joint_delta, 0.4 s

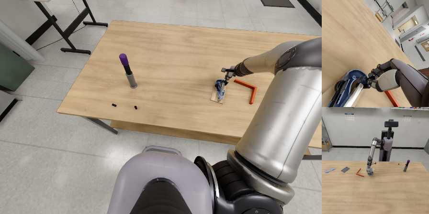R joints 126 16 -11 80 9 -10 -14, 605 -332 54, -4 -1 -100, 97 -25 -4, 4, tips 13 30 104, 20 46 105, 5 48 105, -9 36 47. Torso joints 674. Base. Head 8 64. Camera 112 7 566, 43 6 -90, 14 -99 0

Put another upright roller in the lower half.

R489502504496500507500496t500510497i498494498m500493497r500500500 B500500500
